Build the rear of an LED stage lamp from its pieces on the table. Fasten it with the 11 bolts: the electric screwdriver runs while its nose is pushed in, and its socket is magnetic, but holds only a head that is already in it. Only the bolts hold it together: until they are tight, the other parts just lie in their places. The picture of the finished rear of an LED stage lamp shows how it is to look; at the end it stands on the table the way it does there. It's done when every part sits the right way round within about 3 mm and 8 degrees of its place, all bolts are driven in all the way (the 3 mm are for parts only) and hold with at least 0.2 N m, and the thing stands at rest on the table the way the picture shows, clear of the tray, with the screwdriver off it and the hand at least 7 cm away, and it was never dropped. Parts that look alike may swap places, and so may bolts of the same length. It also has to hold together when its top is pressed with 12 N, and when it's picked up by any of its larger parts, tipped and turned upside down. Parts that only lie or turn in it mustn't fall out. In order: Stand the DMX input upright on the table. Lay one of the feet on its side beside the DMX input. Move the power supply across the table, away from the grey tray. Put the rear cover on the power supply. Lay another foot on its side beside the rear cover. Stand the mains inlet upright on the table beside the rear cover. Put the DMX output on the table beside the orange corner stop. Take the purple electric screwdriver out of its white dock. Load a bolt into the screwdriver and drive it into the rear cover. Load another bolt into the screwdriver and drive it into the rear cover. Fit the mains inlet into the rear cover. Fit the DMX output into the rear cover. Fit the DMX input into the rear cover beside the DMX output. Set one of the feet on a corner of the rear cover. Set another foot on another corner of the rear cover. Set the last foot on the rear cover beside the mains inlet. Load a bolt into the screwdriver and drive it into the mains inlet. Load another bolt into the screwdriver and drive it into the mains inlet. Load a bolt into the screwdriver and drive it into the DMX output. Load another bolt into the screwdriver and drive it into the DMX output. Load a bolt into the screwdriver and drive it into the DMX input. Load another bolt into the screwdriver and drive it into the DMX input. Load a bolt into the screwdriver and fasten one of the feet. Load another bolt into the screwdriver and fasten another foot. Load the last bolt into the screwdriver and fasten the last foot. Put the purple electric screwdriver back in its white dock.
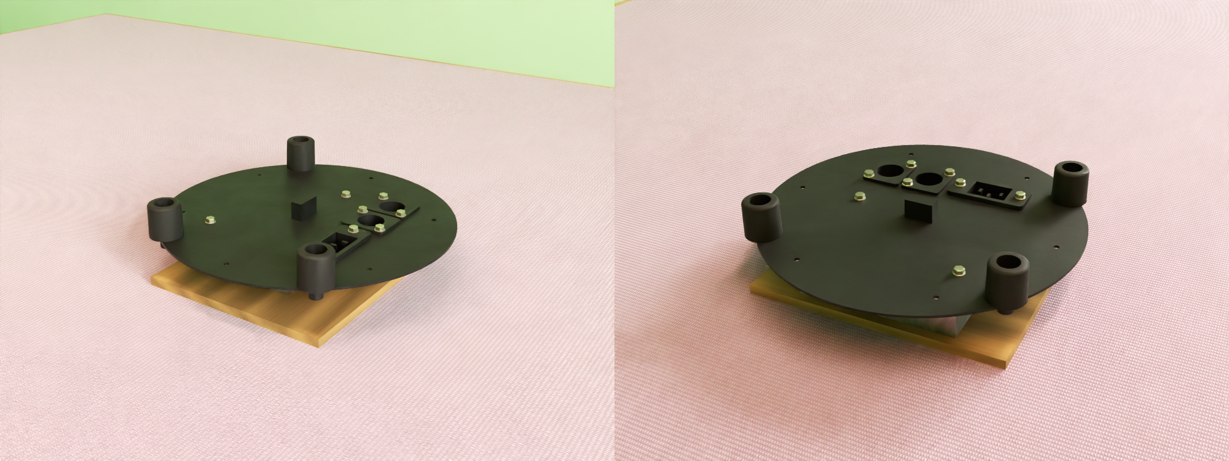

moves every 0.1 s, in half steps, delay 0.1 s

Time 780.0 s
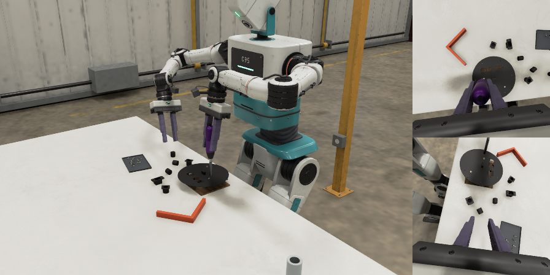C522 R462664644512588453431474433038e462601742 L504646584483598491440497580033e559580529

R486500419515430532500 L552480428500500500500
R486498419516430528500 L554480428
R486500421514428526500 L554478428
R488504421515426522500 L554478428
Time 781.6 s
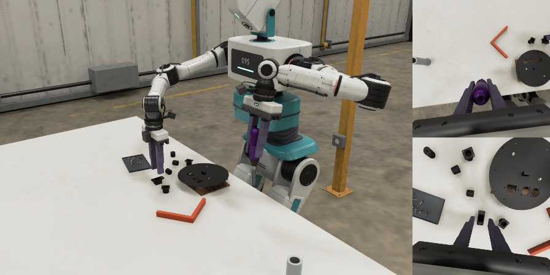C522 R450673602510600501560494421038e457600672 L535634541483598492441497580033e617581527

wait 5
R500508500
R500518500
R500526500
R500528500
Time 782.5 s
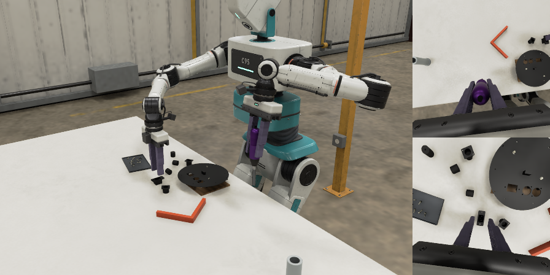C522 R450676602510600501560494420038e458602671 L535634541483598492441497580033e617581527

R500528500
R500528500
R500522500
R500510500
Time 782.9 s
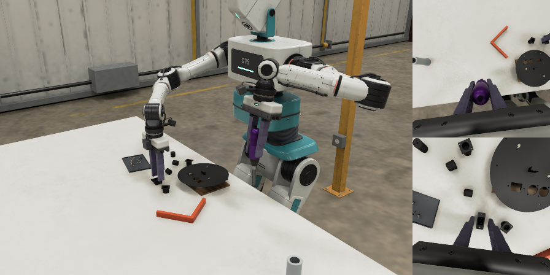C522 R450682602510600501560494421038e459605671 L535634541483598492441497580033e617581527

hold
R500500500500502502462
hold
hold
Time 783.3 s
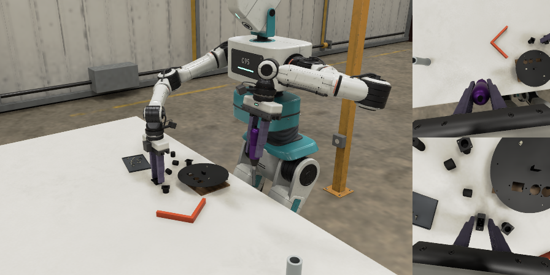C522 R450682602509600500560495420038e459605671 L535634541483598492441497580033e617581527

hold
hold
hold
hold
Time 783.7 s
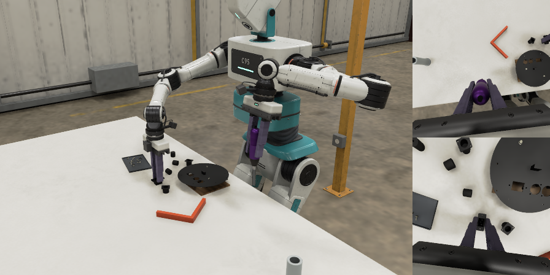C522 R450682602509600500560495420021e459605671 L535634541483598492441497580033e617581527

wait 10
R500498500
R500486500
R500468502
R501452502
R506444501
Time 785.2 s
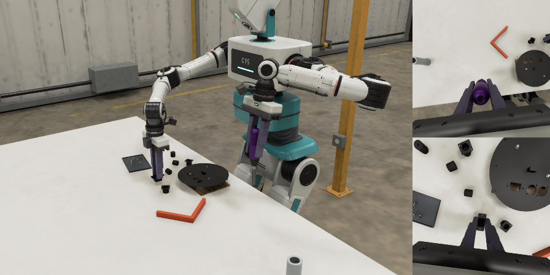C522 R450676602509600500560495420021e458602672 L535634541483598492441497580033e617581527

R516450500500520498500
R531462499500544498500
R539474499500560500500
R546484498500570500500
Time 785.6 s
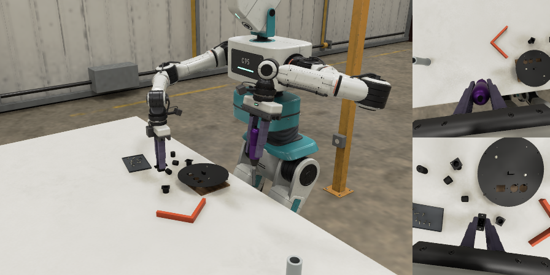C522 R457667601509600497534495406021e457598672 L535634541483598492441497580033e617581527

R551486500500574498500
R553486500500574498500
R553488500502574499500
R554488498502574499500
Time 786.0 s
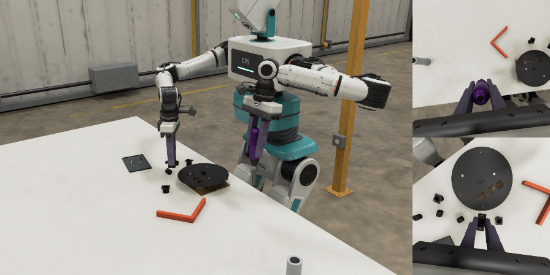C522 R473663600506600494471496404021e457599671 L535634541483598492441497580033e617581527

R552488498500574500500
R548488499500574500500
R543494500500568500500
R535504500500556500500
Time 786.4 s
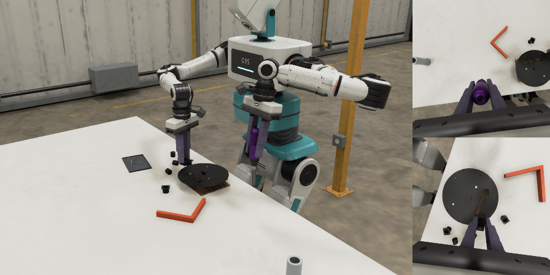C522 R484662598501600492427495432021e459601669 L535634541483598492441497580033e617581527

R524516502500534500500
R514524501
R506528501500502500500
R500532500
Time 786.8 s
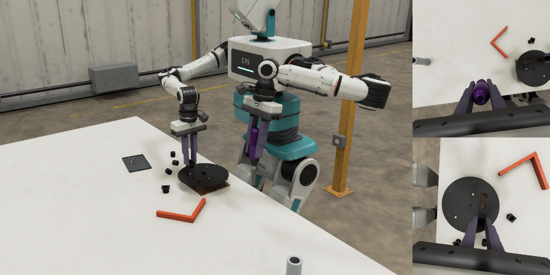C522 R487667598500600492420495440021e460604668 L535634541483598492441497580033e617581527

R500530500
R500524500500500500500
R500514500
R500506500
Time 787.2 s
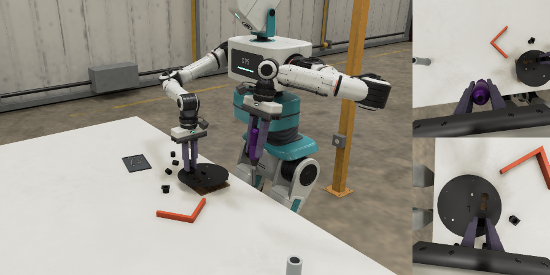C522 R486672597500600492420496440021e461606668 L535634541483598492441497580033e617581527

hold
hold
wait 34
R500506502
R497510503498502500500
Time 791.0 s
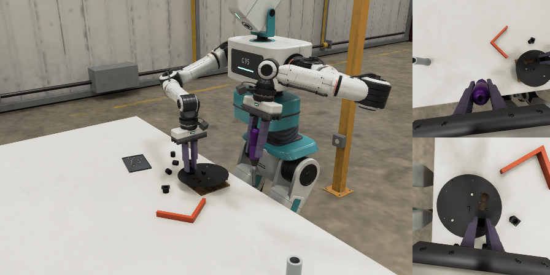C522 R486672597500600492420495440021e461607668 L535634541483598492441497580033e617581527

R499510504
R500506500
Re502508499
R500500500
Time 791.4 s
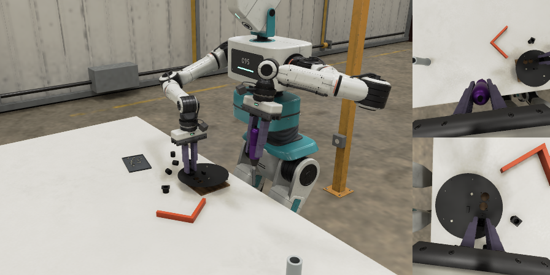C522 R486674598501600491420495441021e461608669 L535634541483598492441497580033e617581527

hold
hold
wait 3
R500506500
R500510500
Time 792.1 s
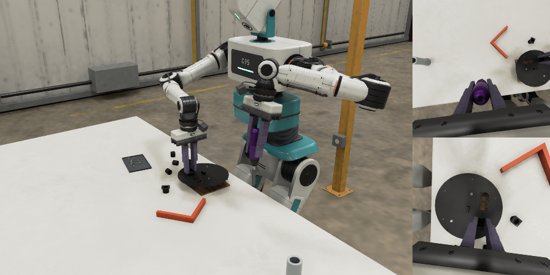C522 R486674598501600491420495441021e461609669 L535634541483598492441497580033e616581527

R500512500
R502512500
R502508500
R500502500500500500514
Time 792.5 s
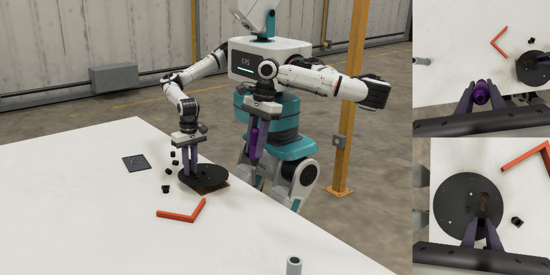C522 R486677598500600491420495441021e461610669 L535634541483598492441497580033e616581527

R500500500500500500509
hold
hold
hold
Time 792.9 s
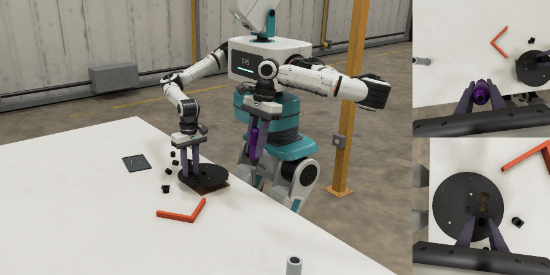C522 R486677598500600491420495441030e462610669 L535634541483598492441497580033e616581527

hold
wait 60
R500496500
R500480500
R497464497500502500517
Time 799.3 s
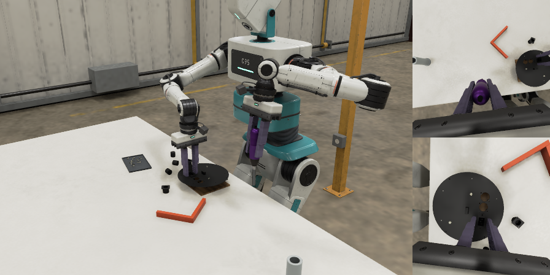C522 R486675598500600491420495441030e461609669 L535634541483598492441497580033e616581527

R484456488500510500500
R467458476500522500500
R444470458500536500500
R428484448500548500500
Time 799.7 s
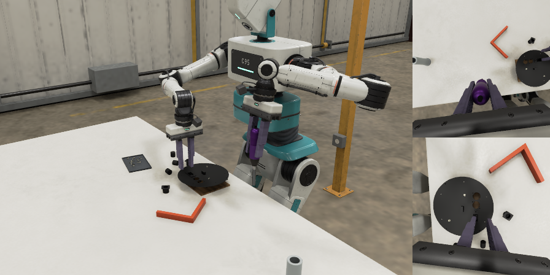C522 R479666591499600491411495455048e462604666 L535634541483598491441497580033e616581527

R423490443500554500500
R430498448500548502500
R455514465499530504500
R478530480498512501500
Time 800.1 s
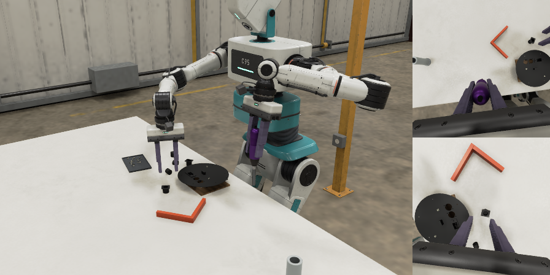C522 R464667579496600493401496488047e467601656 L535634541483598491441497580033e616581527

R492534492
R499528498
R500514500500500502500
hold
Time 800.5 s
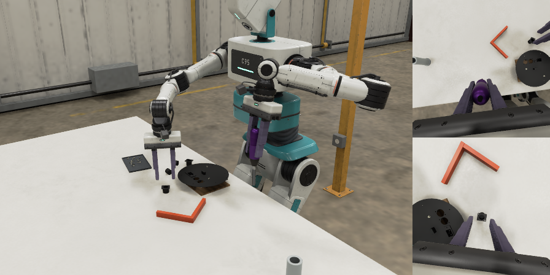C522 R464672579496600492401495488047e469603655 L535634541483598492441497580033e616581527

R500500500
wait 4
R500502500
R500512500
R500524500
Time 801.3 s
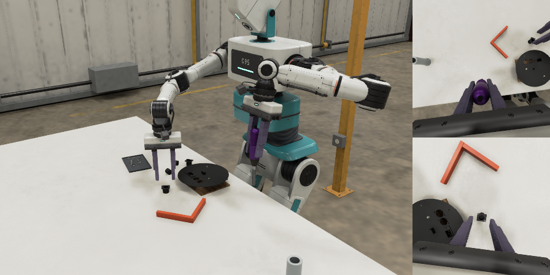C522 R464673579496600492401495488047e469603655 L535634541483598492441497580033e616581527

R500528500
R498526500
R498526500
R500526498
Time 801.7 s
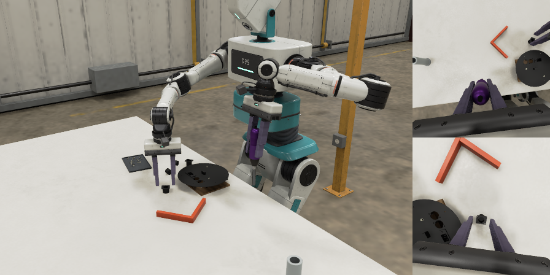C522 R463679579496600492401495488047e471606654 L535634541483598492441497580033e616581527

R500516498
hold
hold
R498500501500500502460
